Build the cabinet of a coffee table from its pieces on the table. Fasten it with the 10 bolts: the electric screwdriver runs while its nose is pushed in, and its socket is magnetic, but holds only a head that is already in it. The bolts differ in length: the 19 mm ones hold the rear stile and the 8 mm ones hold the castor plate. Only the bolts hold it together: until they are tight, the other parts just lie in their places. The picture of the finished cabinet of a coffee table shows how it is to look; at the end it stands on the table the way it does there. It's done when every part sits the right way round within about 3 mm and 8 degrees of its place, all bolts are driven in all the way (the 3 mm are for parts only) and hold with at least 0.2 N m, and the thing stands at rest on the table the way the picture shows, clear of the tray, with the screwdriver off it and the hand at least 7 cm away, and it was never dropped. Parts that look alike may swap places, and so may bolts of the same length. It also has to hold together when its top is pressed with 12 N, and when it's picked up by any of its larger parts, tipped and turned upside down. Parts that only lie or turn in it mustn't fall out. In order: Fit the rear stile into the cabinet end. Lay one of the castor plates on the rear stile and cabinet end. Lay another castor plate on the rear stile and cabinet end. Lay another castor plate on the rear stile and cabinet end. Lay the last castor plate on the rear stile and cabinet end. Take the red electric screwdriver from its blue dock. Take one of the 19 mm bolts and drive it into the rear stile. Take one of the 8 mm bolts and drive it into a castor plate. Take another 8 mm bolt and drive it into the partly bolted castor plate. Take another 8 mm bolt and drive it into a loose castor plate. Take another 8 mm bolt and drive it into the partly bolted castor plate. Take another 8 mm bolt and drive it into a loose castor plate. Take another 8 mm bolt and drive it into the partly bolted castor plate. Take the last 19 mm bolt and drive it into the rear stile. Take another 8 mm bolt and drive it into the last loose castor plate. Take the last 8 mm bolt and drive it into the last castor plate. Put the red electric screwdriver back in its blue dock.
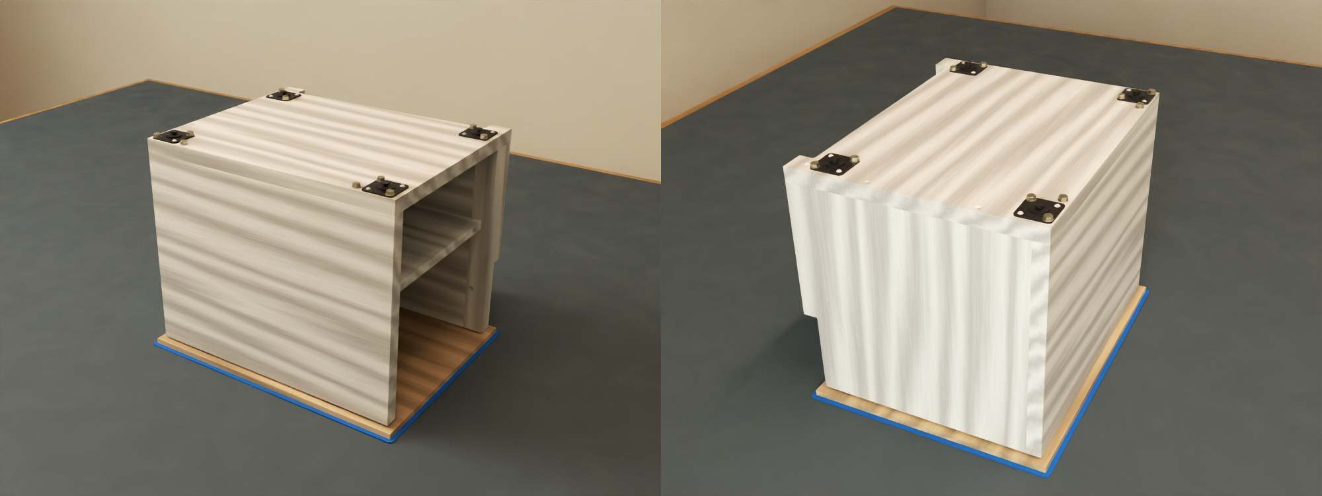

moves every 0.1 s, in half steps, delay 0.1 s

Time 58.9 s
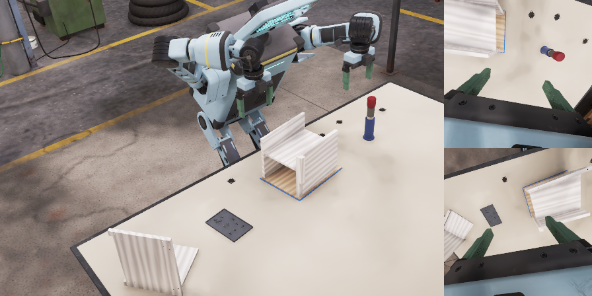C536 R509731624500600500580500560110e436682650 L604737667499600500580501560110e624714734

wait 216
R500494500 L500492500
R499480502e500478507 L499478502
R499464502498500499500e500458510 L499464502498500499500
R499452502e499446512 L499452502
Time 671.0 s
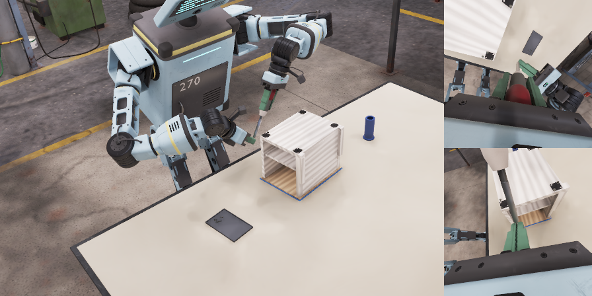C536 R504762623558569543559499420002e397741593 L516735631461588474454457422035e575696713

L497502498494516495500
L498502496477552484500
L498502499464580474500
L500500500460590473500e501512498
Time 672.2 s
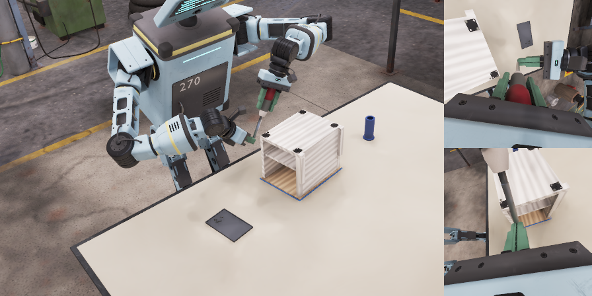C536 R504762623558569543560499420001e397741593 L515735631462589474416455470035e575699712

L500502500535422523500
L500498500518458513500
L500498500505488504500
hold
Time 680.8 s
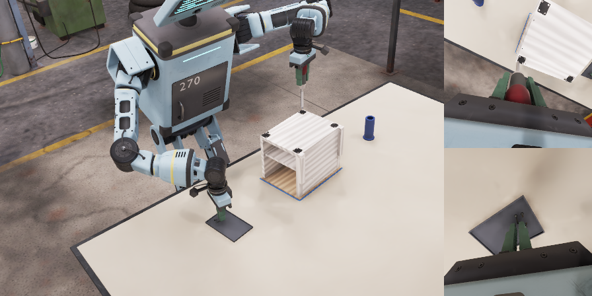C536 R471817584500600501458499591006e396749597 L555739681499600502438501422035e580694753

hold
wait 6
R500502500500502500500 L500500500
R498504499 L501504498
R497508498500502500500 L501506498
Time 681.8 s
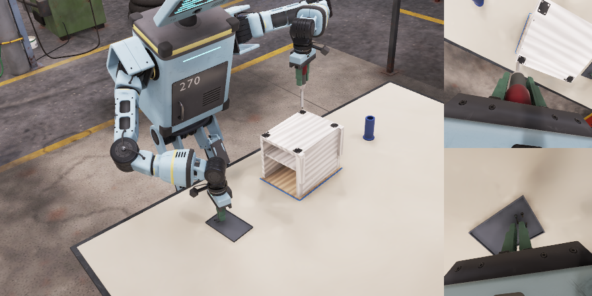C536 R471817584500600501459499591006e396749598 L555739681499600502438501422035e580694753

R497508498 L500506500
R498508499 L500506500
R500506500 L500504500
R499506502 L500504500
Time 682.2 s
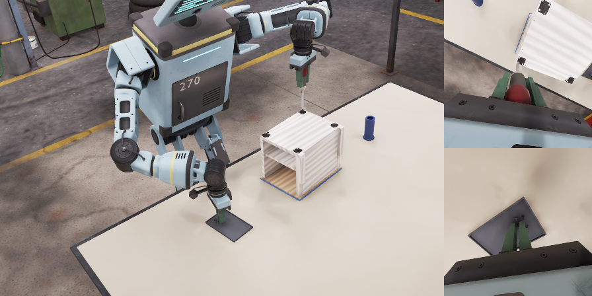C536 R471819584500600501460499591006e396750598 L555741681499600502438501422035e581695753

R499504502 L499504502
R499504502 L499504502
R498502499
R497500498 L500506500
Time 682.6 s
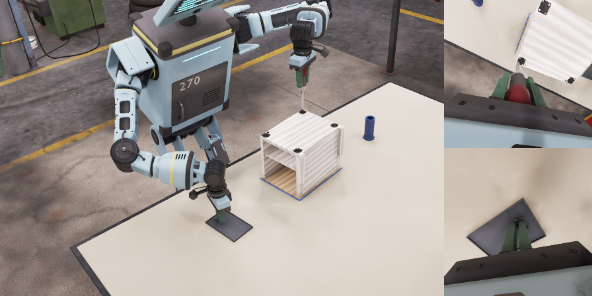C536 R470820584500600501460499591006e396750598 L555741681499600501438501422035e581695753

R497500498
R498502499
hold
hold
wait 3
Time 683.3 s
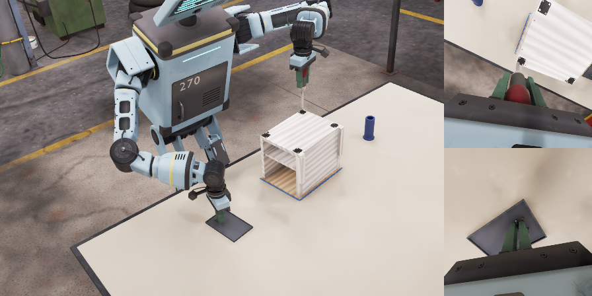C536 R470820584500600501460499591006e395750598 L555741681499600502438501422035e581695753

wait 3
L499502502
R500502500 L499498502
Re499494494
hold
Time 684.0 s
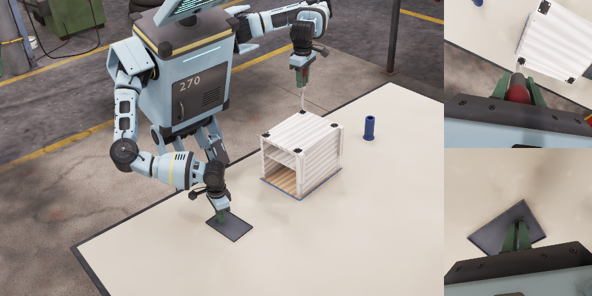C536 R470820584500600501460499591006e395750598 L555741681499600502438501422035e581695753

L499500502
L499502502
L500504500
hold
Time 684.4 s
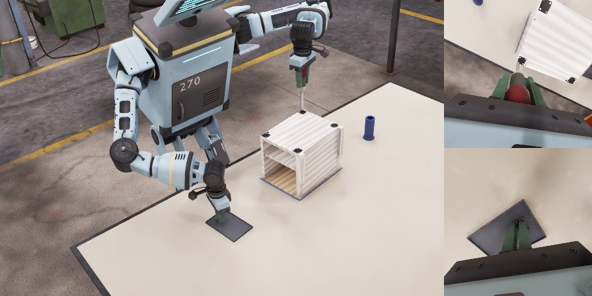C536 R470820584500600501460499591006e395749597 L555742681499600502438501422035e581696753

hold
hold
hold
hold
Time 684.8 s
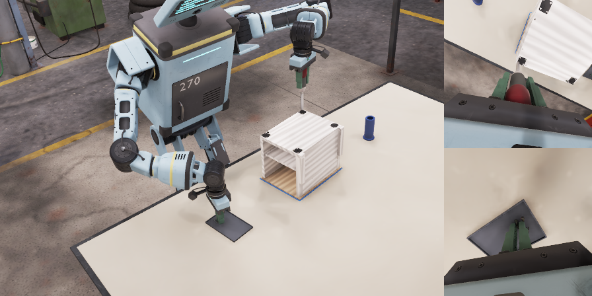C536 R470820584500600501460499591006e395749597 L555742681499600502438501422035e581696753

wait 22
R500502500500500500503
R500502500500500500503 L500500500
R500502500500500500492 L500502500
L500504500
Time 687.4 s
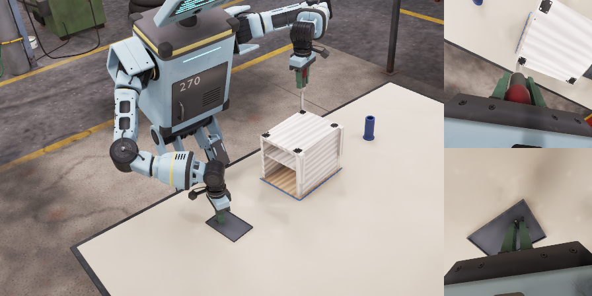C536 R470820584500600501460499591008e395749597 L555742681499600502438501422035e581696753

L501508498
hold
L501508498
L501510498
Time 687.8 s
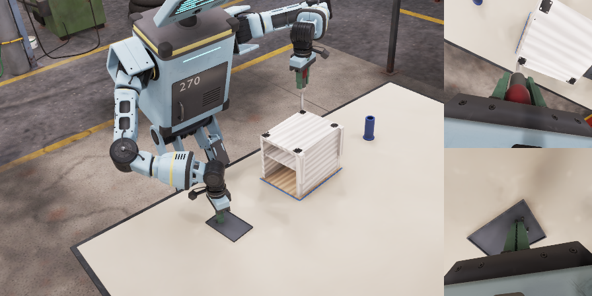C536 R470820584500600501460499591002e395749597 L555743681499600502438501422035e581696753

L501512498
R500494500
R500484500
R506466502502488497500
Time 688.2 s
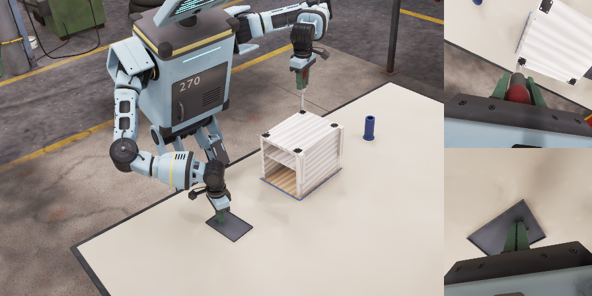C536 R470820584500600501460499591002e395749597 L555743681499600502438501422035e581696753

R513456509505472494500
R517458517507456487500 L500508497
R521464522507442483500
R522470524506436482500 L501508498
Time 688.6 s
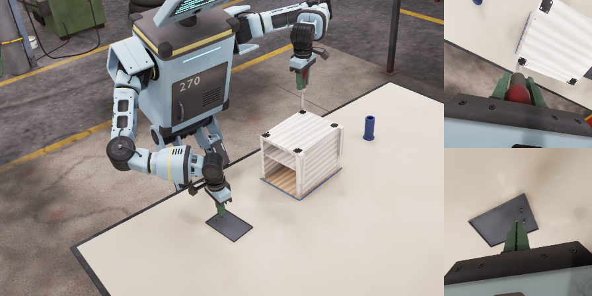C536 R472811587506600505438500578002e393746595 L555743681499600502438501422035e581696752

R524470525504434478500
R523470526502434477500 L503508500
R524470528500434476500 L503510500
R527470527499434474500
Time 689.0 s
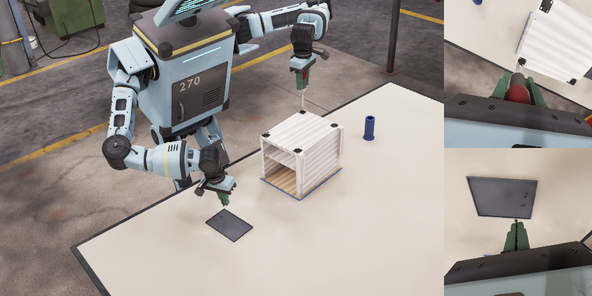C536 R476805592516598512411509544002e391744595 L555743681499600502438501422035e581696753

R524470528496436475500 L502508501
R524470528493436473500
R523470526492436470500
R523468526491438469500 L500508500
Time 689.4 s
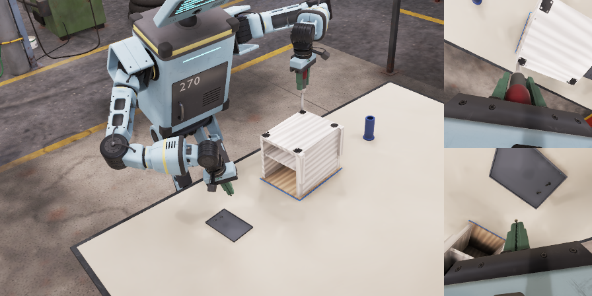C536 R482798598527594520404529495002e390743594 L555744681499600502438501422035e581696753

R524468525489440467500
R526470526487440466500e497494498
R523470526486440465500 L500508500
R523466526481442464500
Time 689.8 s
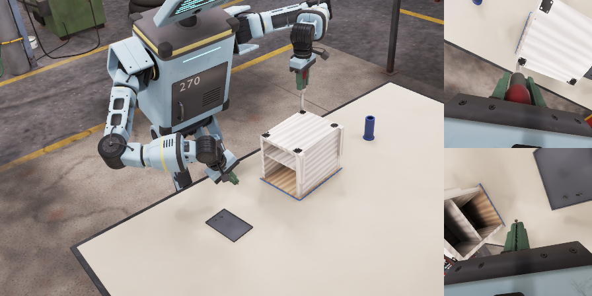C536 R487790605540587530432550447002e388742594 L555744681499600502438501422035e581696753

R523466526480444463500 L498510499
R521466525479446460500
R523466526479446460500
R524466525478448459500 L501510498
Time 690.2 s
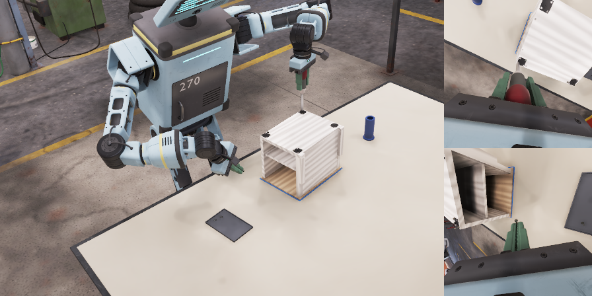C536 R491783610549580536471553421002e388742594 L555744681499600502438501422035e581696753

R524466525476450458500 L502510497
R522468524473452456500
R522468524471454454500
R522468524470456456500 L501508498
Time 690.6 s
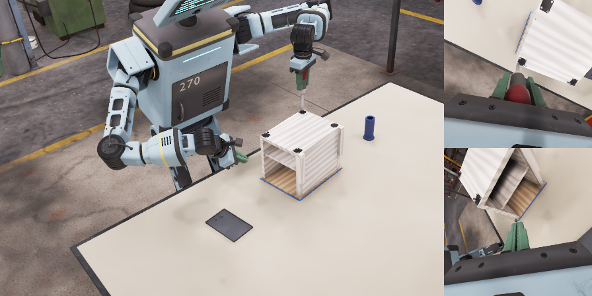C536 R497775617559568543525535410002e388745596 L555744681499600503438501422035e581696752

R522470524472460457500
R519470521475466462500
R519468519481476472500 L501510498
R517470515489486485500
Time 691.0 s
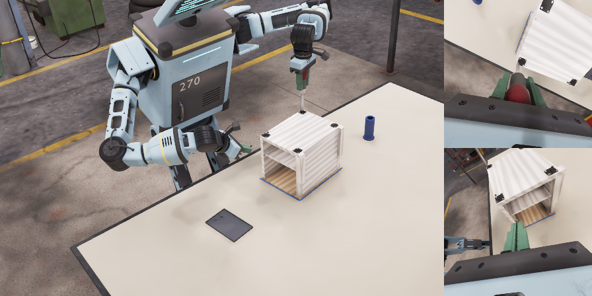C536 R501769621565559548554508416002e389747596 L555744681499600502439501421035e581697753

R513476509
R508486503
hold
hold
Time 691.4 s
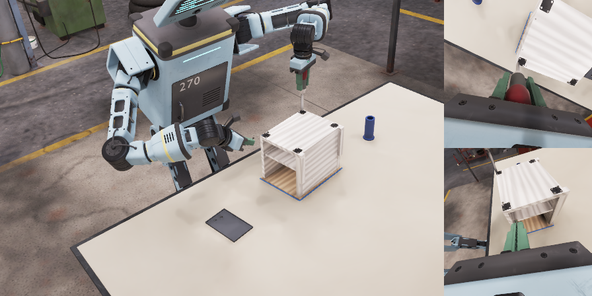C536 R503763623566557549560500420002e391746596 L555744681499600502438501422035e581697753

R500500500
L500512500
hold
hold
L501512498
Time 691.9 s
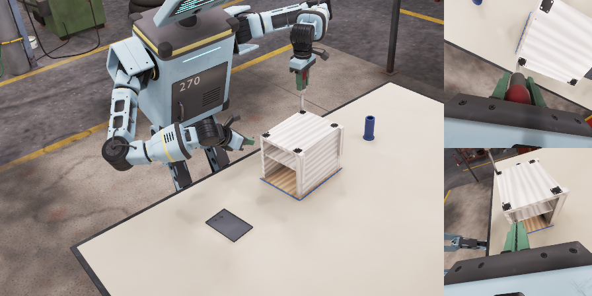C536 R503763624566557549560500420002e391746596 L555744681499600502438501422035e581697753

hold
hold
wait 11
L501508498
L500500500
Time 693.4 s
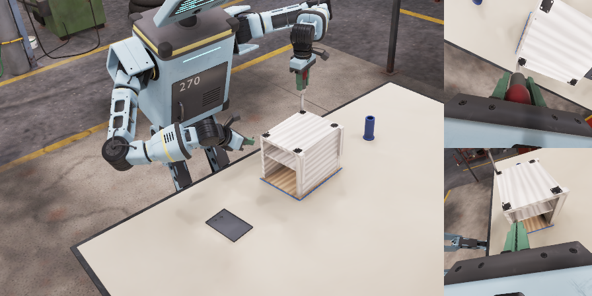C536 R503763624566557549560500420002e391746596 L555744681499600502438501422035e581697753

L500488500
L498476499
L493464493499500502500
L479454478496500505500
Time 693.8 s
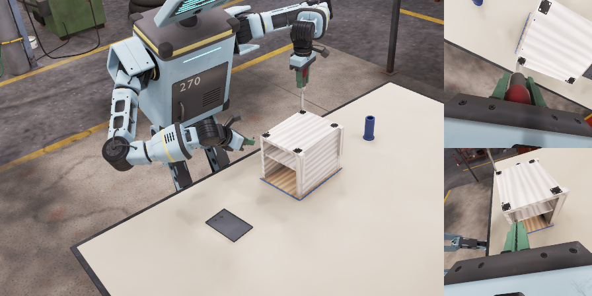C536 R503763623566557549560500420002e391746596 L555740681499600502438501422035e581696753

R500502500 L464460457493498510500e497476463
L448476435488496516500
L436488421486496519500
R500504500500500500500 L430494420486496522500e495496435
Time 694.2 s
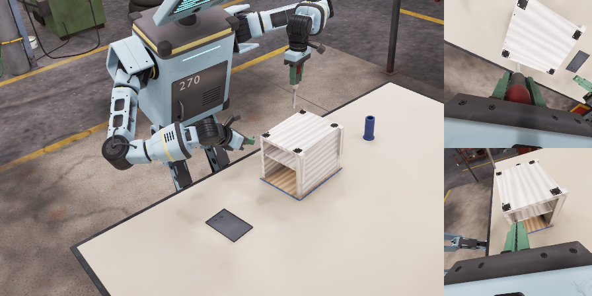C536 R503764624566557549560500420002e391746596 L544733667488599494440488421035e580692741

L428490418486496522500
L430488420485494521500
L432488421485494521500
L434488420485496521500
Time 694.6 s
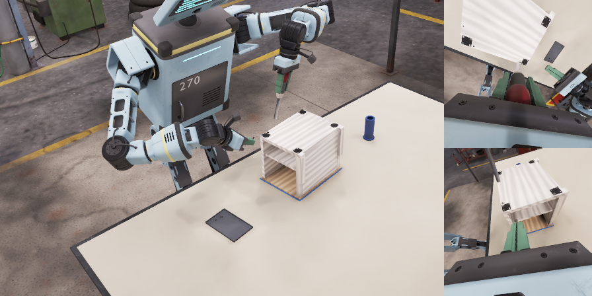C536 R503763623566557549560499420002e391746596 L530731651475595484446472421035e579691730

L439492424488496521500e487504443
L445498436490496517500
L458504455492498511500
L473510476
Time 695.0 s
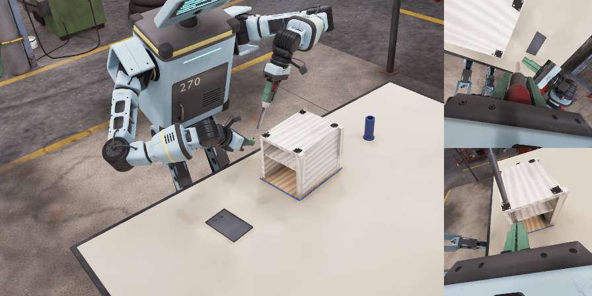C536 R503763623566557549560499420002e391747596 L518730636463590475453459422035e576693717

L487516491
L497508498499500502500
hold
hold
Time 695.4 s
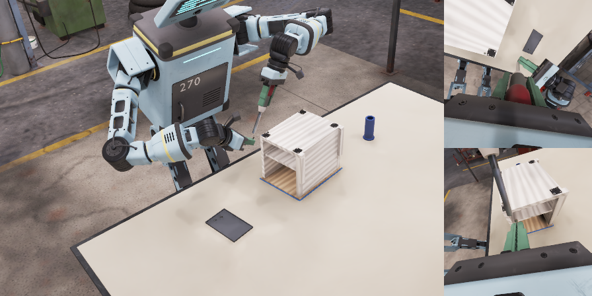C536 R503763623566557549560499420002e391747596 L515732634462589474453457423035e575694714

hold
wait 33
L501500498
L502506494
L501512491
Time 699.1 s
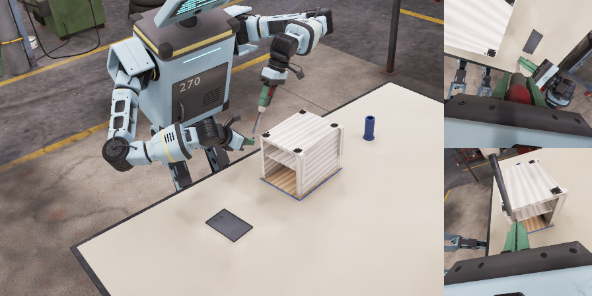C536 R503763623566557549560499420002e391747596 L515733634462589474453457423035e575694714

L500514490
L498510489
L499506492
L498502496
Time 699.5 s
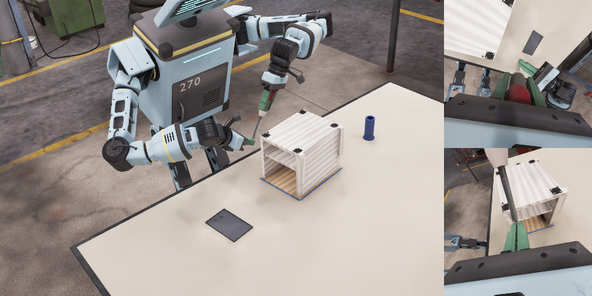C536 R503764623566557549560499420002e391747596 L515736631461589474453457423035e575696712

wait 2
L500502500
L502502501
L500502503
L498502503
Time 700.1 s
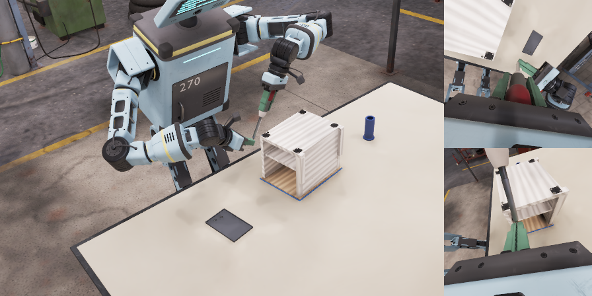C536 R503764623566557549560499420002e391747596 L515736631461588474453457423035e575696713

L496500502
L496500499
L495500496
R500498500 L496500495
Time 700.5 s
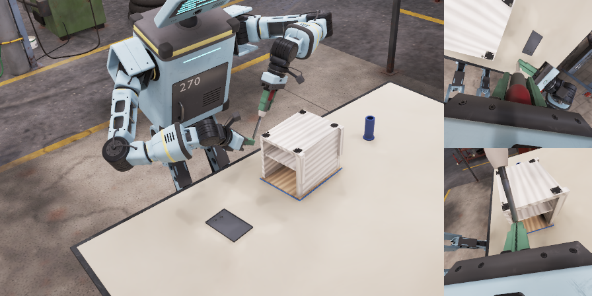C536 R503764623566557549560499420002e391747596 L515736631462589474453457423035e575696712

L499500494
L502502497
L503504500
L502504501
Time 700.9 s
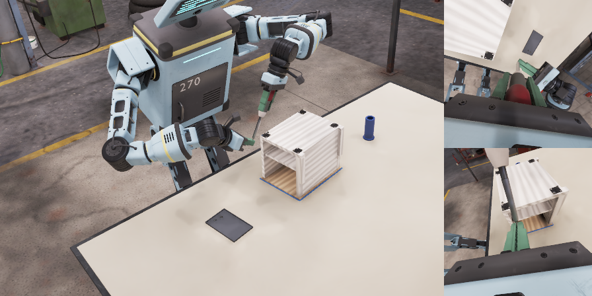C536 R503764623566557548559499420002e391747596 L515736631461589475453457423035e575696712

L500502503
L499500502
hold
L498500499496510495500
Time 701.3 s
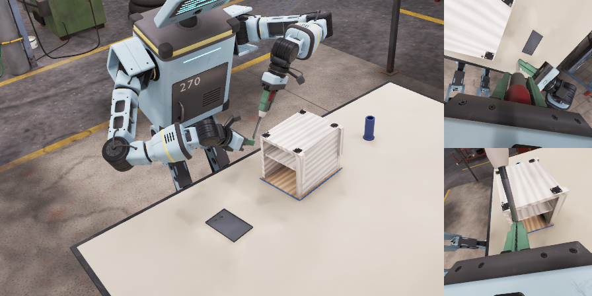C536 R503764623566557549560499420002e391747596 L515736631461588474453457423035e575696713

L498500499479546485500
L498502499465578477500
L498502499460590473500e500512497
L498500499458592472500
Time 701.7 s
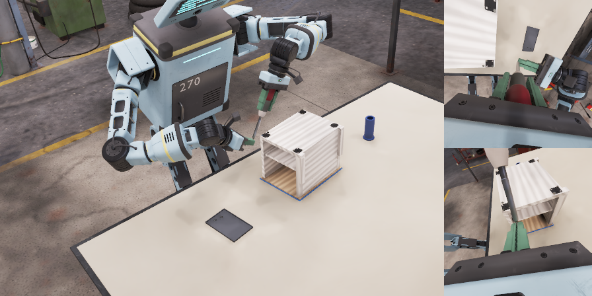C536 R503764623566557549560499420002e391747596 L515736631461589474422454457035e575698712

L498500499458592472500
L498502499469568478500
L500500500500498500500
L500498500528436520500
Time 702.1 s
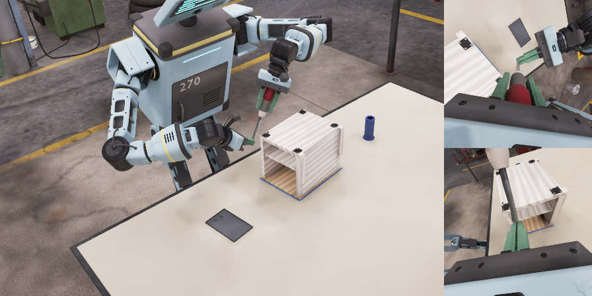C536 R503763623566557549559499420001e391746596 L515736631462589473408465514035e575701711

L500498500539410528500
L500498500542408528500e499478504
L500500500542408528500
L500500500535420523500
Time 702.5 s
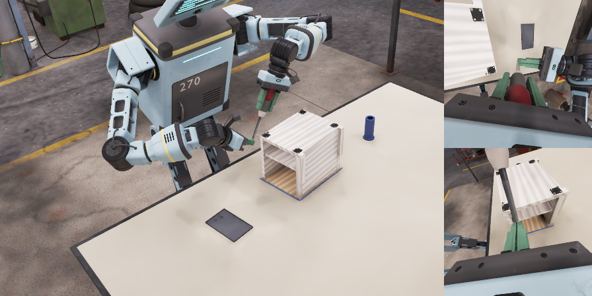C536 R503763623566557549560499420001e391746596 L515736631461589474430454446035e575697712

L502500501519454514500
hold
hold
L500498500501500498500
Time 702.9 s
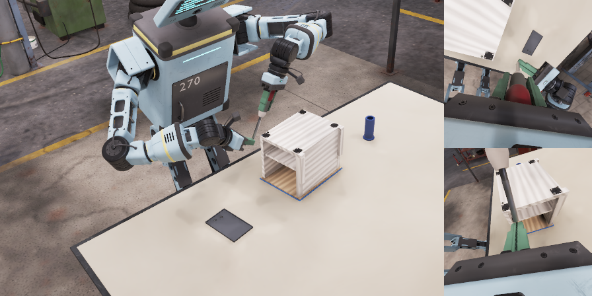C536 R503763623566557549560499420002e391746596 L515736631461588474454457423035e575696712

hold
hold
hold
hold
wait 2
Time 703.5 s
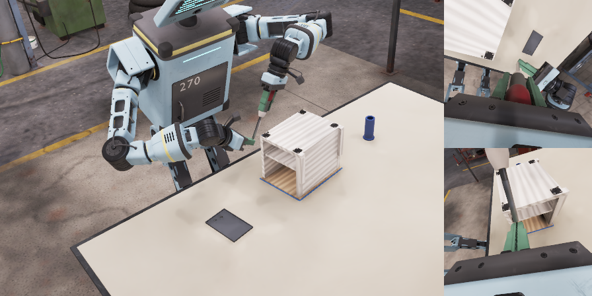C536 R503763623566557549560499420002e391746596 L515736631461589474453457423035e575696712

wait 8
R500500500500500500514
R500500500500500500510
hold
hold
hold
R495496496 L503492502
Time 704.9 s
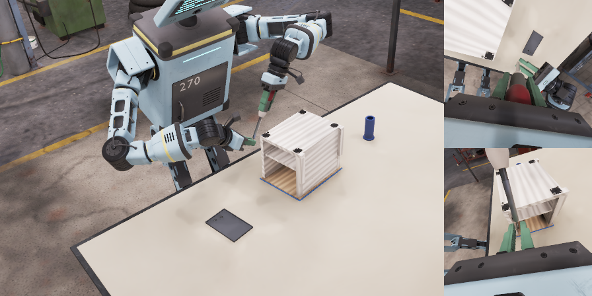C536 R503763623566557549560499420012e391746596 L515736631462589474453457422035e575696712

R489488492 L506482505
R477486484504506505500 L519476519502500497500
R469492475511514515500 L533476539504502491500
R470506473519524528500 L545478557508504486500
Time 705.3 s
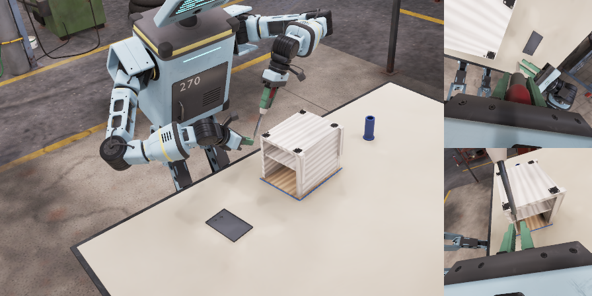C536 R500761621566558548557503418012e387744595 L518732634464590475452459422035e576694716

R475524477526534539500 L557486571512504479500
R478536479530542544500 L566492580515504476500e512476558
R479538478530544547500 L567496585516504477500
R479538478529546546500 L565496587516504477500
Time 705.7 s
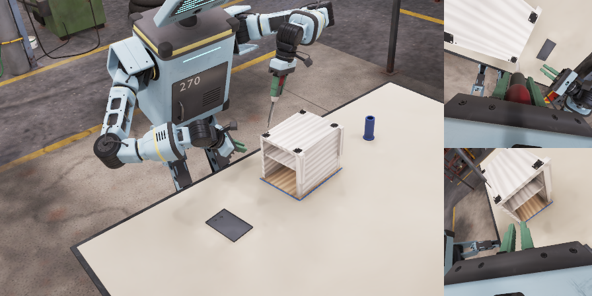C536 R494767615560568543527534410012e385741594 L531730650477596485445474421035e578689729

R479540478527550544500 L565498581516504477500
R479538475526552543500 L561500576516504477500
R479538475522552541503e500488493 L559506572515506479500
R478538476521554540500 L545514557512504484500e504502542
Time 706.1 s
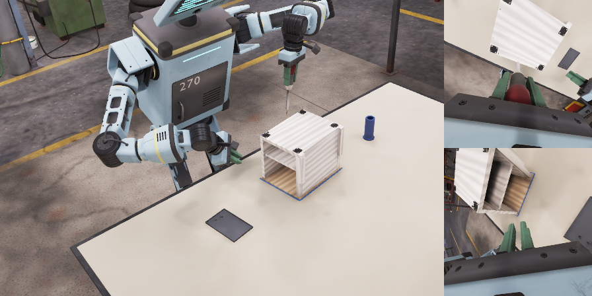C536 R490774611552577538484552416012e385740594 L543729666491600495440491420035e580689738

R478536476521556540496 L529522536507502490500
R475536477519558538500 L514524518
R475536477516558536500 L504524508503500500500
R475538477514560535500 L500518503
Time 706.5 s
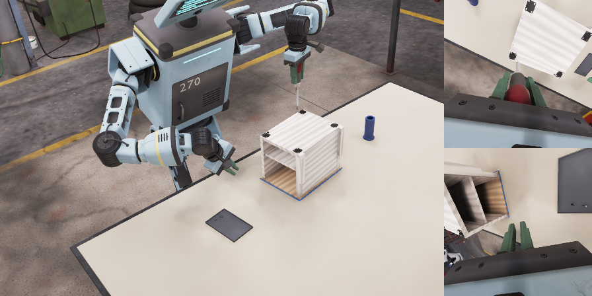C536 R485783606541586531437551441011e385738592 L549734675499600501438500422035e580691745

R478536476513560534500
R478536476511562533500
R478536476509564531500
R478536476509564529500e508500503
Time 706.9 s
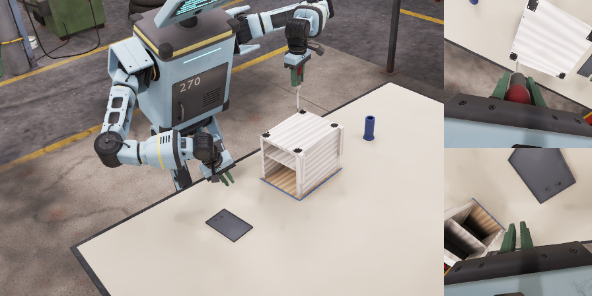C536 R480791600530593522408534483011e386739593 L549736676499600502438501422035e580692745

R478536476504566528500
R478536476503566527500
R475540480501566526500
R476534478498566523500
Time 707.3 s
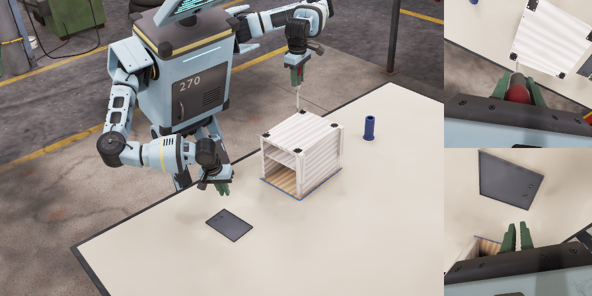C536 R475800594517598514408511538011e388741593 L549737676499600502438501422035e580691745

R479534478496568522500
R479534478495566521500
R478532479494564518500
R480534483493552513500
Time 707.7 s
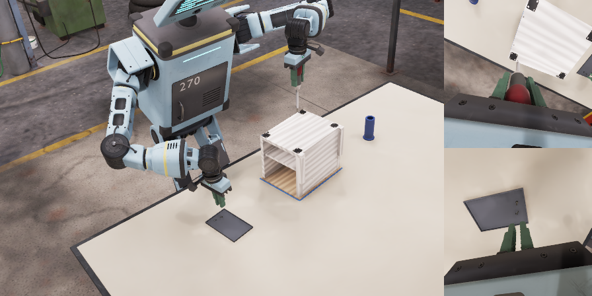C536 R470808589505600505437500578011e391744595 L549736676499600502438501422035e580691745

R487538488494536508500
R493536493496520505500
R497530498
R499520502
